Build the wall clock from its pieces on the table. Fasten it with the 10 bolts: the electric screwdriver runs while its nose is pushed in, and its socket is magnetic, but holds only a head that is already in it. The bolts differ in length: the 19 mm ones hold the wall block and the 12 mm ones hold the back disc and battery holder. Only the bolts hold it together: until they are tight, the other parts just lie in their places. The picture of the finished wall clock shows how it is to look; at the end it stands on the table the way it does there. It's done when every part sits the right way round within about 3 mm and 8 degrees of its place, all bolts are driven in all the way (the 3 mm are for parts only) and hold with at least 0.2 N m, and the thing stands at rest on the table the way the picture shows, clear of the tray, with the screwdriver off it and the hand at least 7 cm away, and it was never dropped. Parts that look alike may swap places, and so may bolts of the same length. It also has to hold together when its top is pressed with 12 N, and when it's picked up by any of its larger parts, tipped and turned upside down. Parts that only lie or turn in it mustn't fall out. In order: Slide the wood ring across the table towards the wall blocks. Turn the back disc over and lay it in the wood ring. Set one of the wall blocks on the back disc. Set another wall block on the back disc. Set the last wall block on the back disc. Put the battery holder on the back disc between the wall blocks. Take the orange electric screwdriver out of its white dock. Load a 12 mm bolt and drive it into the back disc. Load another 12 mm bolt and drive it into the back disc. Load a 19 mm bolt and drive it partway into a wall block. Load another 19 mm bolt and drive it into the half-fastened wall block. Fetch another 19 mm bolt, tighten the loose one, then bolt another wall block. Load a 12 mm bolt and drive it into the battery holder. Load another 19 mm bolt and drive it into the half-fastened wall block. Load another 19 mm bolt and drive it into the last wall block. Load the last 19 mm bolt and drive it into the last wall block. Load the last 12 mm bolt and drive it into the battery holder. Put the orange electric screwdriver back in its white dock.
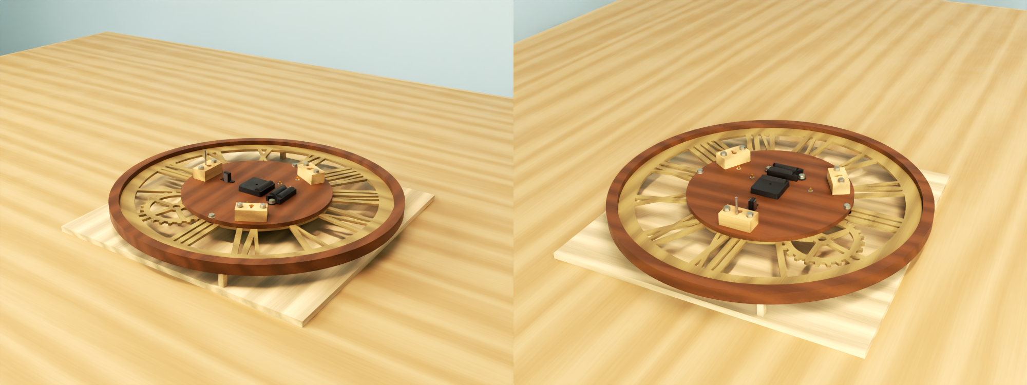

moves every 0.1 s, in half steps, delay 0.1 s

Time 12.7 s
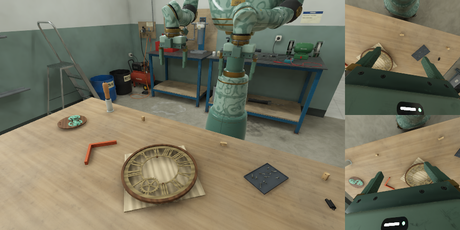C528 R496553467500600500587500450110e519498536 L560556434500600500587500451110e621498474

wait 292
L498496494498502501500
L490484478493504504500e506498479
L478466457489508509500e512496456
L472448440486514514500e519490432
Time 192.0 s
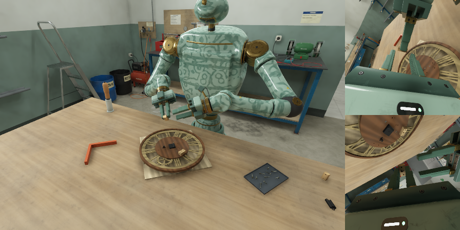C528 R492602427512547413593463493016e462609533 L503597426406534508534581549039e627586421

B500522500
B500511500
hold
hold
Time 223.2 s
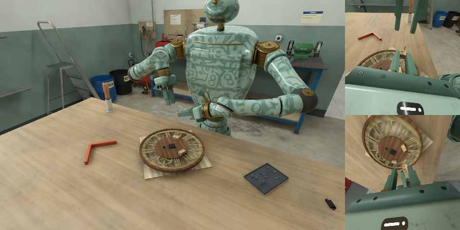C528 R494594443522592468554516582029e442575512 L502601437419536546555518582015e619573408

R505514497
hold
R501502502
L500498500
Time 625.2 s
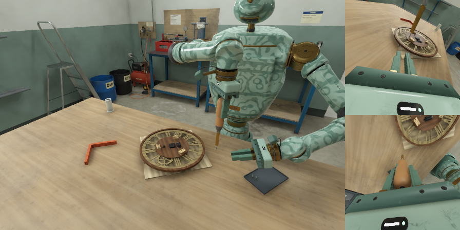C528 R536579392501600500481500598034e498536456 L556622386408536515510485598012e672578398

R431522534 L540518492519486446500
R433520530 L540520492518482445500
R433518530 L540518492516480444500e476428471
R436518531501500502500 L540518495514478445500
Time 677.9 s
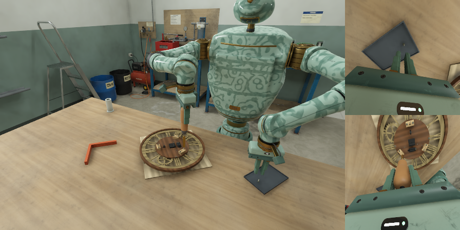C528 R508596411500600501475499597034e476549475 L581636379500600500403500526012e643545384

R501502502
hold
hold
hold
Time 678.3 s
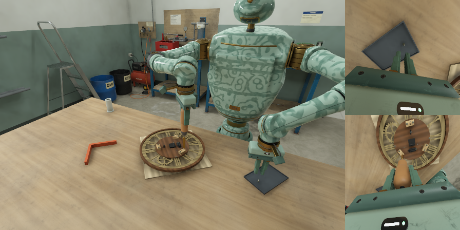C528 R509597411500600501475499597034e476549476 L581636379500600500403500526012e643545384

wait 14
R501502502
R501506502
R500506500
R500504500
R501506502
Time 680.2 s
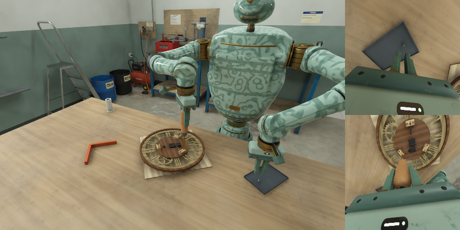C528 R509598411500600501475499597034e477550475 L581636379500600500403500526012e643545384

hold
hold
hold
hold
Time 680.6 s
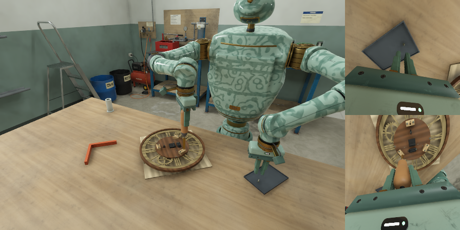C528 R509599411500600501475499597034e477550475 L581636379500600500403500526012e643545384

R500506500
hold
R501506502
R501506502
hold
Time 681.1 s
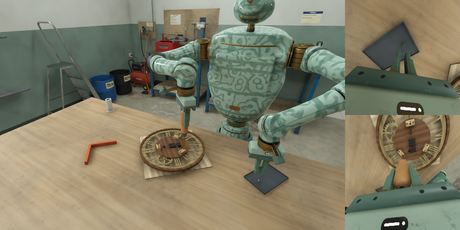C528 R509599411500600501475499597034e477550475 L581636379500600500403500526012e643545384

R499508503
hold
hold
R500506500
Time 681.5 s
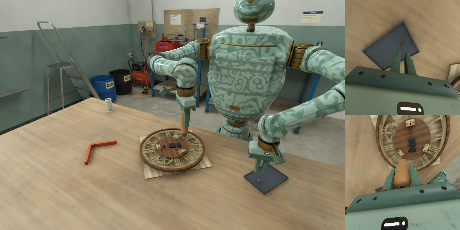C528 R509599411500600501475499597034e477550476 L581636379500600500403500526012e643545384

R500508500
hold
hold
L500498500
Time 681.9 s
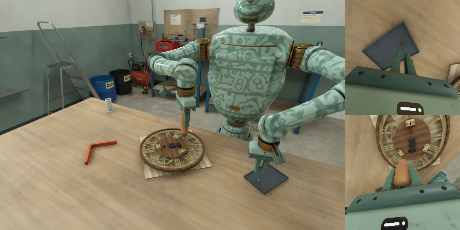C528 R509599411500600501475499597034e477550475 L581636379500600500403500526012e643545384

hold
R501508502
hold
hold
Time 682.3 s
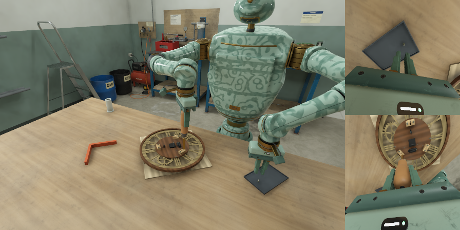C528 R509600411500600501475499597034e477550475 L581636379500600500403500526012e643545384

hold
hold
R501508502
hold
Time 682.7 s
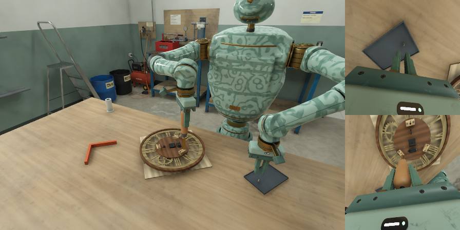C528 R509600411500600501475499597034e477550475 L581636379500600500403500526012e643545384

hold
R498508501
hold
hold
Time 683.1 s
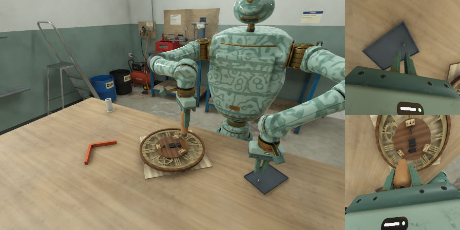C528 R509600411500600501475499597034e477551475 L581636379500600500403500526012e643545384

hold
R501508502
hold
hold
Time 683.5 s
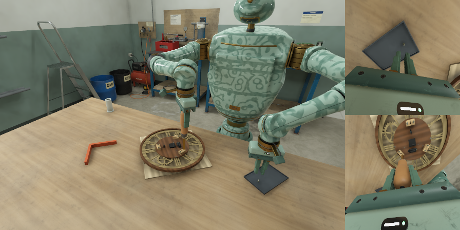C528 R509600411500600501475499597034e477551475 L581636379500600500403500526012e643545384

hold
L500500500500500500488
R498508501 L499500496
L498500489
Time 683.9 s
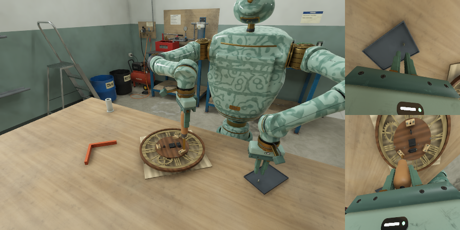C528 R509600411500600501475499597034e477551476 L581636379500600500403500526000e643545384

L492500481
R501508502 L489500473
L492502469
L494504470
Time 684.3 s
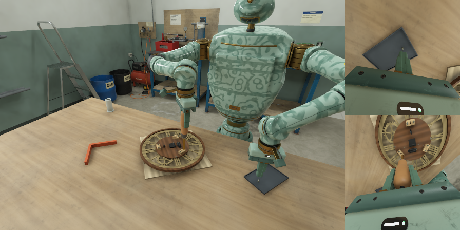C528 R509600411500600501475499597034e477551476 L579636374500600500403500526000e641546384

L496510476
L497518485
R500508500 L498518494
L500512500
